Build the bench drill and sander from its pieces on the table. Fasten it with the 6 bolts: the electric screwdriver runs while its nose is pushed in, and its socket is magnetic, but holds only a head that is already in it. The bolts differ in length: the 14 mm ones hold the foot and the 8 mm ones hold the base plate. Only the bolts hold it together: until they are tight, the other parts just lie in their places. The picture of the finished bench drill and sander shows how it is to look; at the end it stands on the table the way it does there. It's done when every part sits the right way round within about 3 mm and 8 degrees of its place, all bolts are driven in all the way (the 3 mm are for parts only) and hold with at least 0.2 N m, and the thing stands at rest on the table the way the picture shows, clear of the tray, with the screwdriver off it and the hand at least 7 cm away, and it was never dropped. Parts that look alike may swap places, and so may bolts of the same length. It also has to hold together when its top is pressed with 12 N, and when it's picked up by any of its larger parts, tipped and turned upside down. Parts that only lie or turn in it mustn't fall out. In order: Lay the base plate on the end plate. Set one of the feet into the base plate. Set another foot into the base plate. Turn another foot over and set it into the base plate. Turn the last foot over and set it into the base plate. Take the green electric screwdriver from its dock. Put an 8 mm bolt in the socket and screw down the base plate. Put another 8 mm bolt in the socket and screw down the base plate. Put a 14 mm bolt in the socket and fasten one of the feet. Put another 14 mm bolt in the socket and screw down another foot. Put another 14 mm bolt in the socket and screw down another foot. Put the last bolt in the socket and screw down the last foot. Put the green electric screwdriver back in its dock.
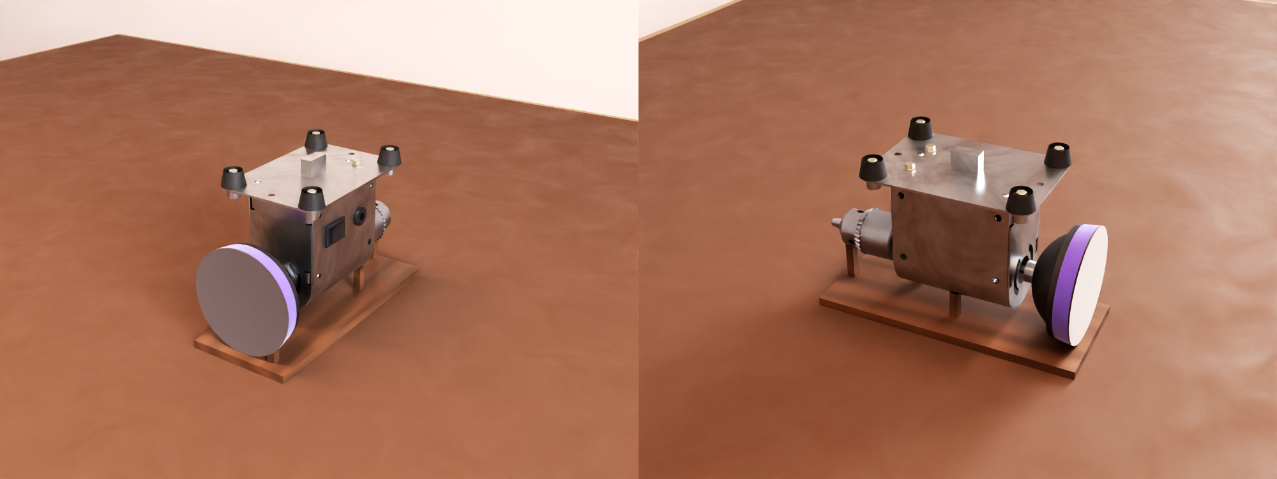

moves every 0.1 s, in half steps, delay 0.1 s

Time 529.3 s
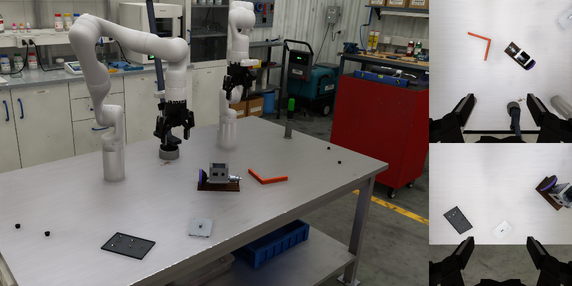C522 R469634579499600500577500564085e392545595 L527614660500600500423500436085e531531738

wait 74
R501504499 L504502502
R509516492 L517508506
R516532482500502500460 L537518512500498500460
R522552471500510500460 L559530518501496499460
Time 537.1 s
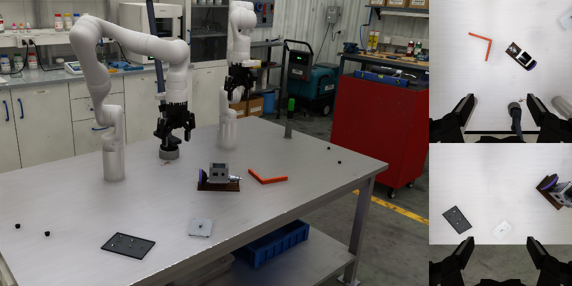C522 R470637578499600500577500563085e394546592 L530616661500600500423500436085e531531739

R528566465500518500460 L576540524501492499460
R530572468500526500460 L587548530502482496462
R533568468499532499463 L588550535504474493500
R535566467499534499500 L590550533504468490500
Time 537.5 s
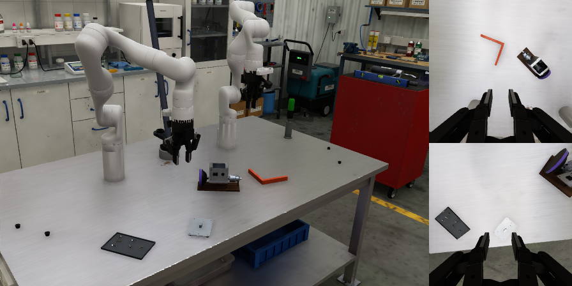C522 R476650572499600501586500551033e400551586 L545625666502600502429503429030e532531741

R538564467499536499500 L590548530506466489500
R538564467500536500500 L588550529506466489500
R535564464500536500500 L588550529505466487500
R533566463499534499500 L588548532503466486500
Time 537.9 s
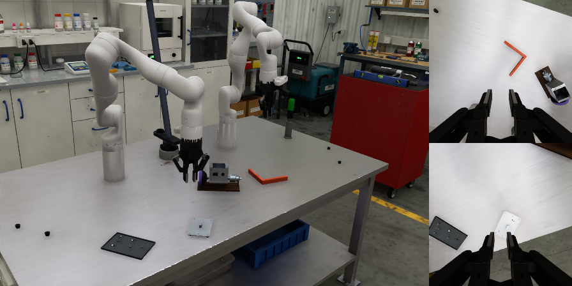C522 R484664564499600501596501527022e410557580 L564635673508599508449511414030e535531739

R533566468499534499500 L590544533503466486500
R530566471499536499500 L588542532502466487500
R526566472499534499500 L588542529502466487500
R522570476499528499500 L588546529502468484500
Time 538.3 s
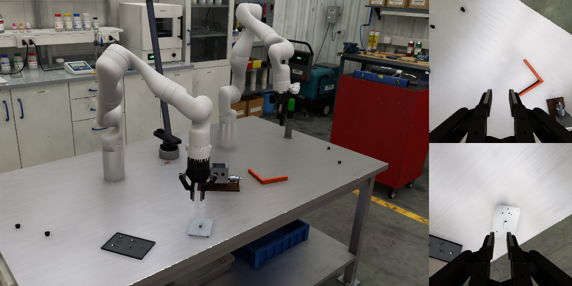C522 R490678557499600501600501501022e419565574 L583645679515598513474516405030e540533735

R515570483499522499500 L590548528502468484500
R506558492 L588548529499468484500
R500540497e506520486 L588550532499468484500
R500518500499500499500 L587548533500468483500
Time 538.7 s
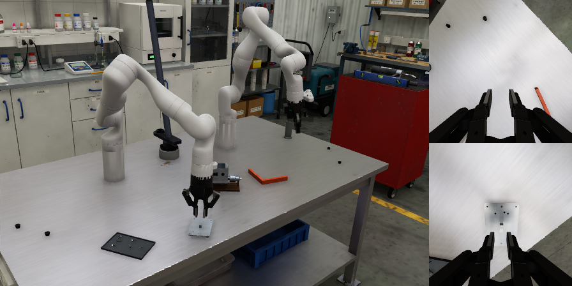C522 R493691554500600501599501488022e426573570 L602655686521596518499519402030e547536728

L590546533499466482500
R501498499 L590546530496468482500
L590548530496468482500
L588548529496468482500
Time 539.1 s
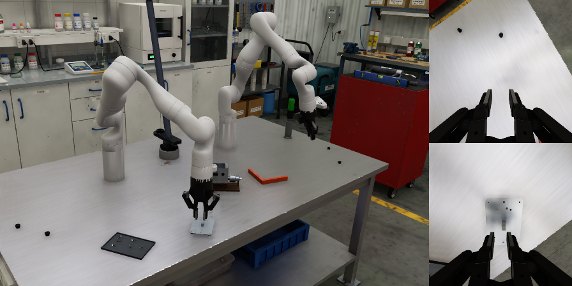C522 R493693554500600500599500488022e426574569 L624667694528593524529516405030e558542718

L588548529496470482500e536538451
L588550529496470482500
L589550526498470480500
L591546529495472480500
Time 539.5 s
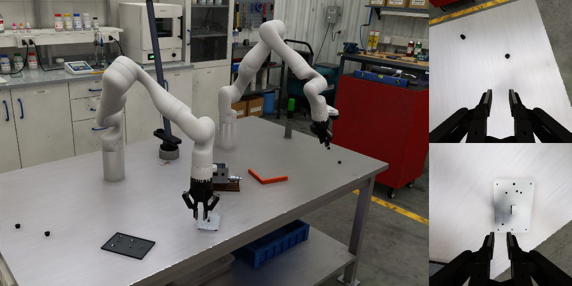C522 R493693554500600500599500488022e426574569 L640676700533590529549510413030e565549710

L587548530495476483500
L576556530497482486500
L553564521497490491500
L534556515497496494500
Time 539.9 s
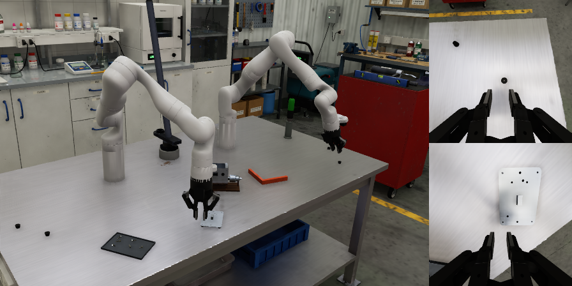C522 R493693554500600500599500488022e425574569 L657688706537587532563502422030e575560703

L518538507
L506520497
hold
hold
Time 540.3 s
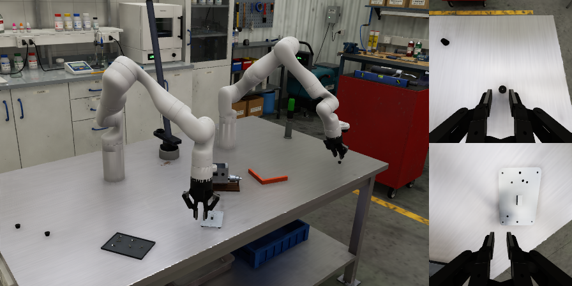C522 R493693554500600500599500488022e426574569 L661695708538587532564500423030e581566700

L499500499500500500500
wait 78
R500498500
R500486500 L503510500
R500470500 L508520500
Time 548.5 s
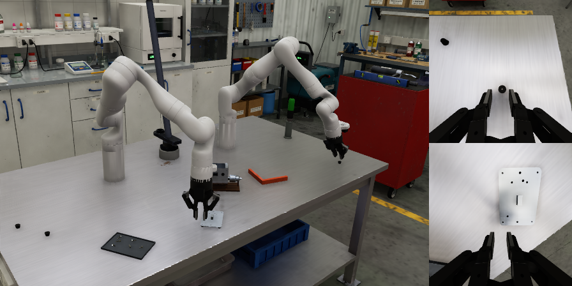C522 R493693554500600501599500488022e425574569 L660695708538587532564500423030e581566700

R506448506 L510524504
R511440517 L511520506
R530456540500498500500 L510516504
R545492562 L507514504
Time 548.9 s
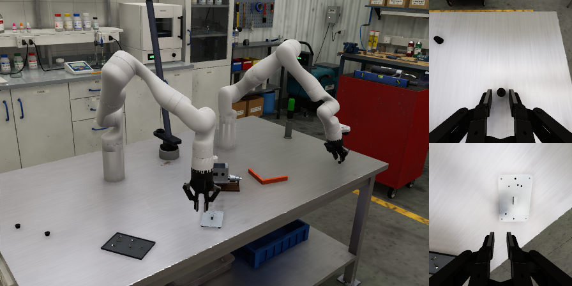C522 R494683556500600500599500488022e424569572 L662699708538587532564500423030e583569699

R545532565 L503508503
R531554547500498503500 L501502501500500500470
R515558527
R507544513
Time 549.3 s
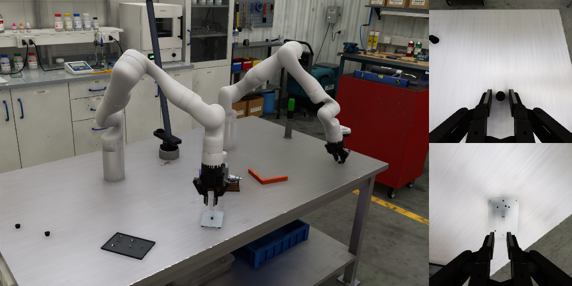C522 R502687567499600501599501489022e433570575 L663701709538587532564500423030e584570698

R499524501
hold
hold
hold
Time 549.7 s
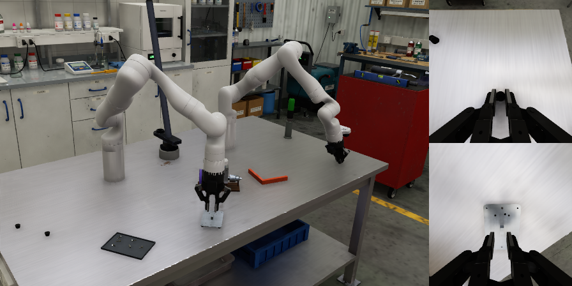C522 R503693569499600501599501490022e436573575 L663701709538587532564500423015e584570699

R500500500
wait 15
R501506499
R504514499
R504522499
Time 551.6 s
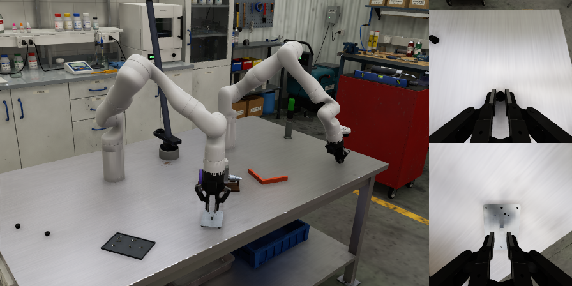C522 R503694569499600501599501490022e436574574 L663701709538587532564500423015e584570699

R503520500
R500518500
R501518501
R503516500
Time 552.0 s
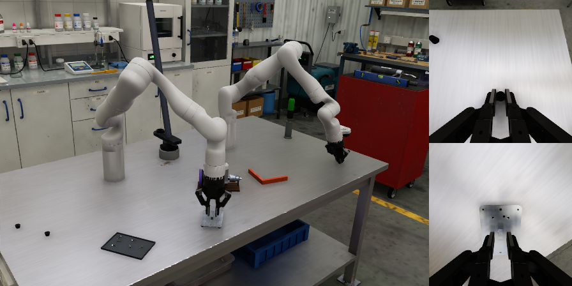C522 R503699569499600501599501490022e438576573 L663701709538587532564500423015e584570699

R503512500
R501506499
hold
hold
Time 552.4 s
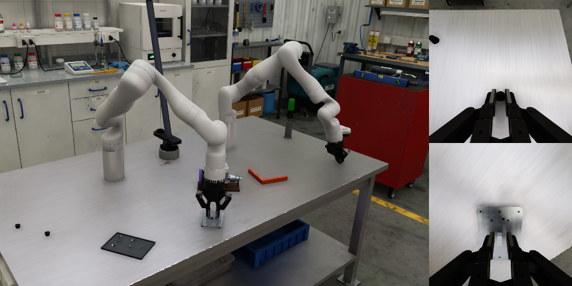C522 R504700569499600501599501490022e439577573 L663701709538587532564500423015e584570699

R499500499499500499478
hold
hold
hold
hold
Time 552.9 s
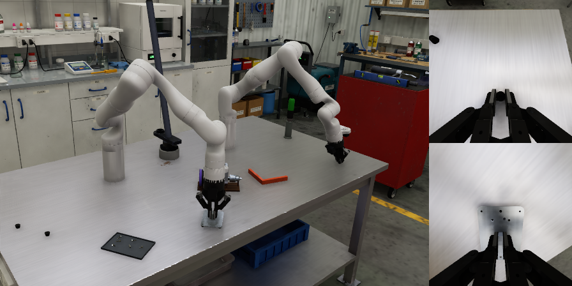C522 R504700569500600500599500490007e438577573 L663701709538587532564500423015e584570699

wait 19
R500498500
R501486501
R501466501e487490501
R503438506500508500500
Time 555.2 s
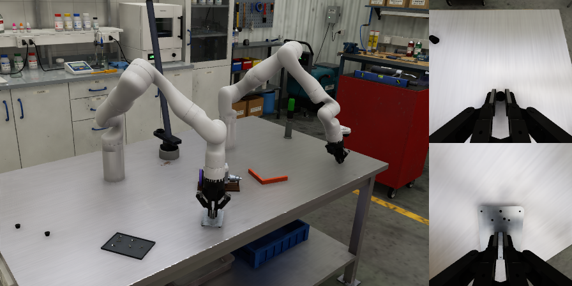C522 R504699569500600500599500490007e438576573 L663701709538587532564500423015e584570699

R500422514501516501500
R502420528500524500500
R503434538500532500500
R503448547501538501500
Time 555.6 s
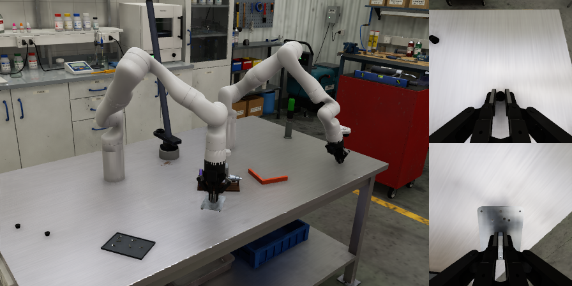C522 R504683573500600500597500476007e434568578 L663701709538587532564501423015e584570699

R503450547501538501500
R503450552500538500500
R503448555500538500500
R504448557500536500500
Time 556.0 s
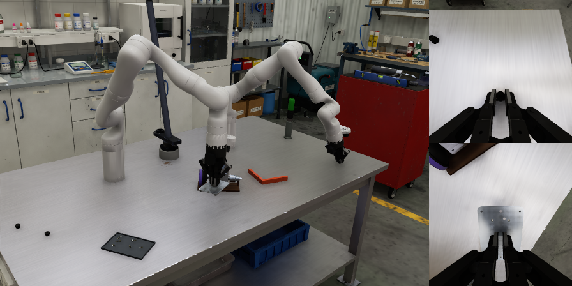C522 R505673584500600500586500449007e434559588 L663701709538587532564501423015e584571699

R506450558500536500500
R506458564500538500500
R504464565501538501500
R504472565501536501500
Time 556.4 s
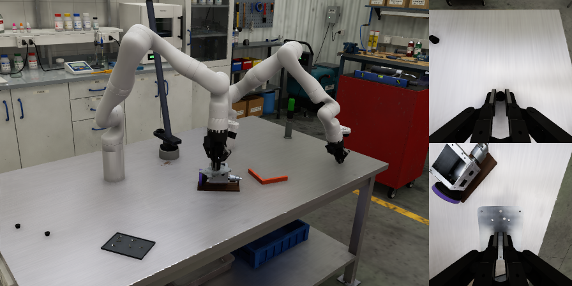C522 R506662598499600501566501425007e434550601 L663701709538587532564501423015e584570699

R506480564500536500500
R504488565500538500500
R507492568500538500500
R507500568500536500500
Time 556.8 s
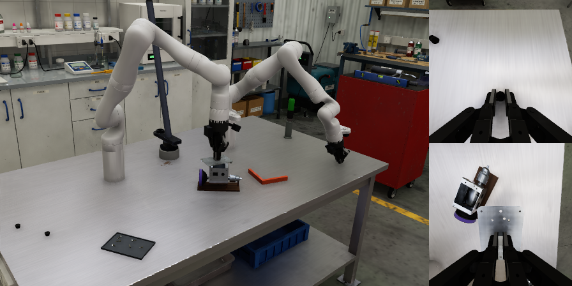C522 R506659610499600501546501411007e435547608 L663701709538587532564501423015e584570699

R505510569500536500500
R504518571500538500500
R505520572499538499500
R506532564499534499500
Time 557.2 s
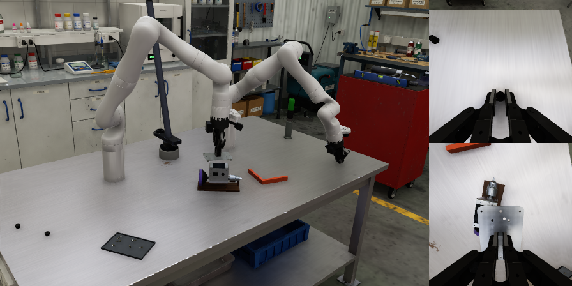C522 R508662627499600500516501401007e440545619 L663701709538587532564501423015e584570699

R506548555500530500500
R502556537500520500500
R501548516
R500530500501502499500
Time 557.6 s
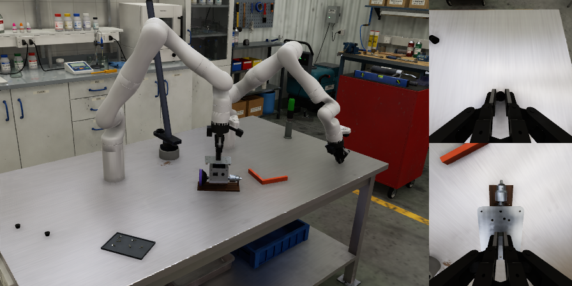C522 R509672635499600500501500400007e446546623 L663701709538587532564500423015e584570699

R500512497
R500500500500500500500
hold
hold
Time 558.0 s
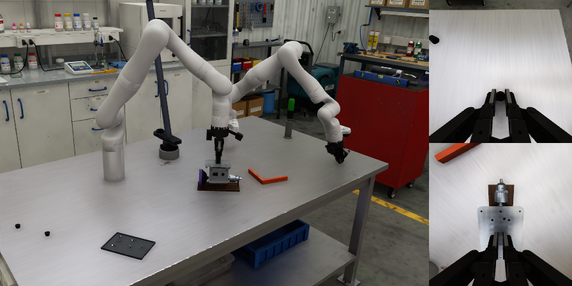C522 R509675635499600500501500400007e448547622 L663701709538587532564500423015e584570699

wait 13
R501500499
R506504497
R509506497499500499500
R506506500
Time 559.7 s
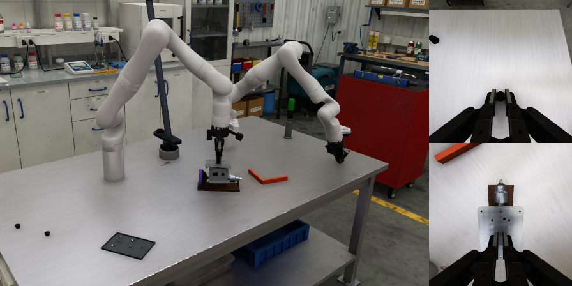C522 R509675635499600500501500400007e448548622 L663701709538587532564500423015e584570699

R501504501
R500504500
R500502500
R499502499
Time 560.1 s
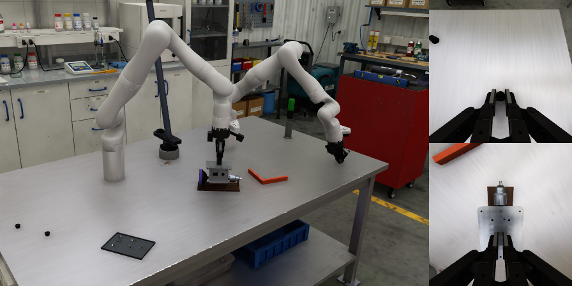C522 R510676635500600500501500400007e449548622 L663701709538587532564500423015e584570699

hold
hold
R499500499500500500500
hold
hold
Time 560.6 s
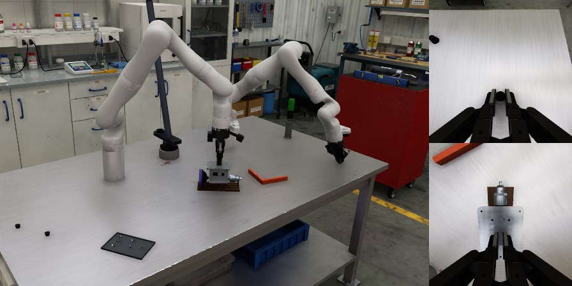C522 R510676635500600500500500400007e449548622 L663701709538587532564500423015e584570699

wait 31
R499500499500500500515
L500488500
R500500500 L499470501
L492444494499500501500
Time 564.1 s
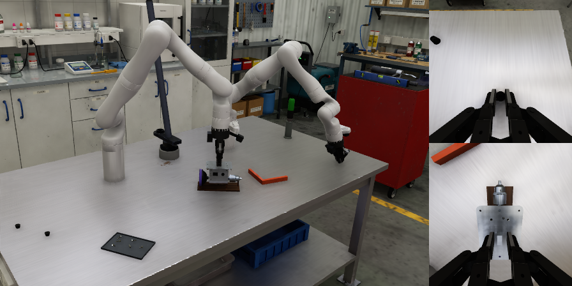C522 R510676634500600500500500400022e449548622 L663699709538587532564501423015e584570699

L481428483498502507500
L460426467495504515500
L436440456492506527500
R500488500 L416458450491508531500
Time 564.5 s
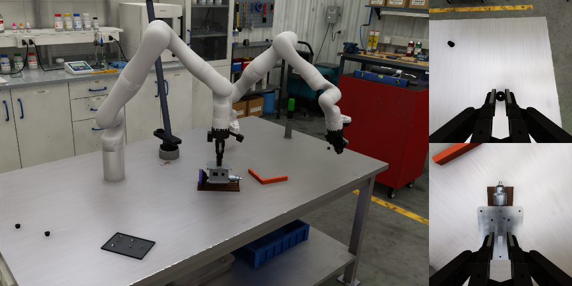C522 R510676635500600500500500400022e449548622 L657685704533590529562503421015e580560706

R501468499 L411466444489510532500
R503452497506504494500 L407470443487510532500
R500448497514508486508 L411468444485510534500e494482531
R496452493522510479500 L412466443485512534500
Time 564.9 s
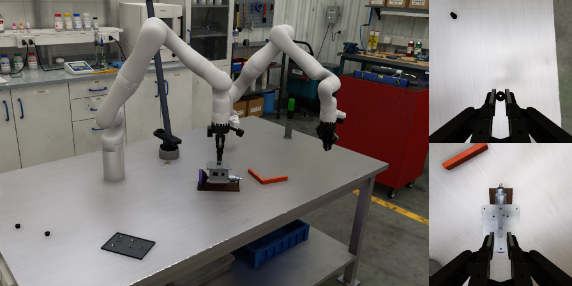C522 R510669635503600503499503400022e445546622 L638677693514597519554509416015e577553715

R496460493525512477500 L414468441485512534500
R496468490527512477500e425486456 L414470441484510532500
R495468491527512477500 L412470440482510534500
R493470487529512478500 L411470441481510532500
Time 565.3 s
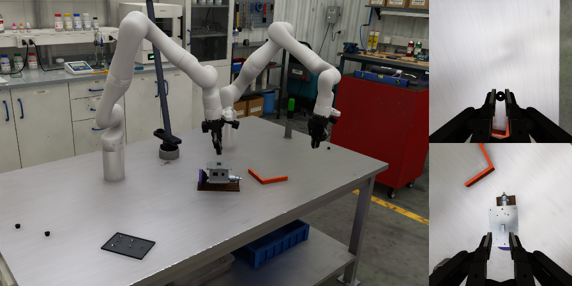C522 R509660633523595521492523403030e425540614 L617670679490599507543510411015e576550721

R495472486530512477500 L412472440481510532500
R492474483530512477500 L414472441479512531500
R489474486532512478500 L416472442479512531500
R489474483533512480500 L416468442478510529500
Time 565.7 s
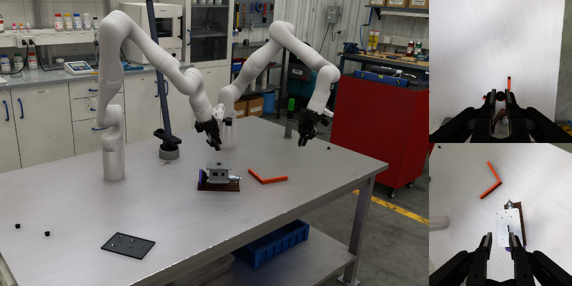C522 R507654630540584536489544411030e411542603 L599663667469595495534506406015e578550724

R489476477533510480500 L412466443478510529500
R492474477533510480500 L412466443478510529500
R491474479533508480500 L412466440478508529500
R491472479534508478500e424578403 L412464440477508528500
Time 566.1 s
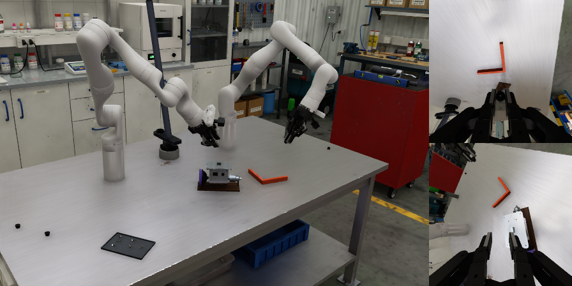C522 R505648626554568550490564424030e396551586 L581656654451585484527497404015e581552726

R489474477536508480500 L412460443475508526500
R492474480534508481500 L412462443474508528500
R498476483534506481500 L407468443474506528500e514512497
R503478489534504481500 L405470441473506526500
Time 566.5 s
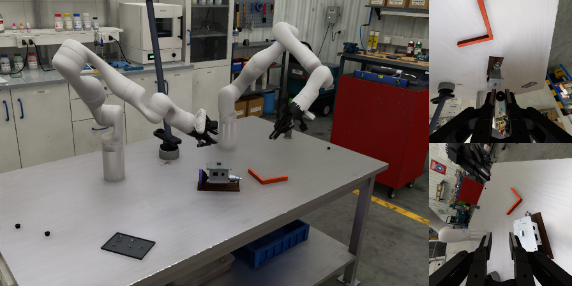C522 R504643622565546560497581442030e383568569 L562648642435571473523485404015e583553726

R507480490534504481500 L405464438473506526500
R514482495533504482500 L409466443475504523500
R523486498531504484500 L408470447477504522500
R532492505523502489500 L408476453480502517500
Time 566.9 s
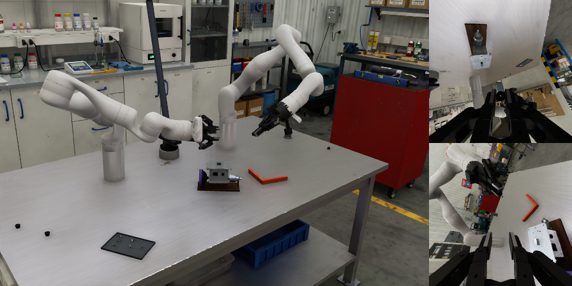C522 R507639620571522567507592463030e378591556 L542641630423554465522471407015e586557724

R538494508511502495500 L412486460487500512500
R530496508 L424492470493498507500
R513498502501500499500 L444498482
L469498491
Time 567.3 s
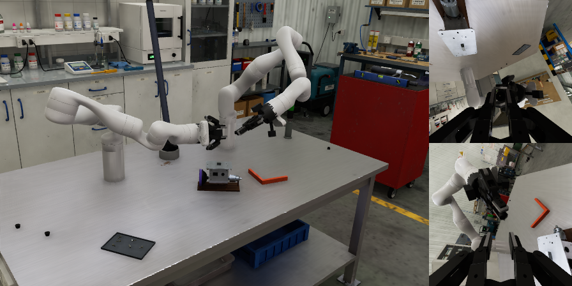C522 R512638621572517567509594467030e382597552 L527639624420547462523467409015e586558721

R500500500 L487500495499500501500
hold
hold
hold
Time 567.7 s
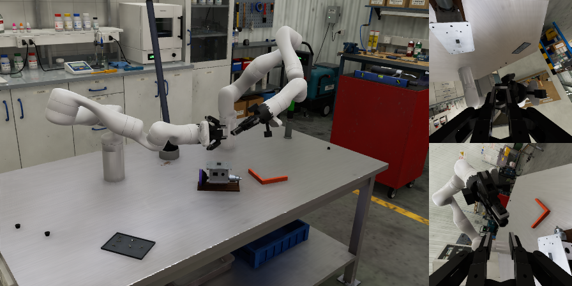C522 R512638621572516567509594468030e383597552 L525639623420546462524466409015e586558720

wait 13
R506500497
R514502495
R520502498
R518502502
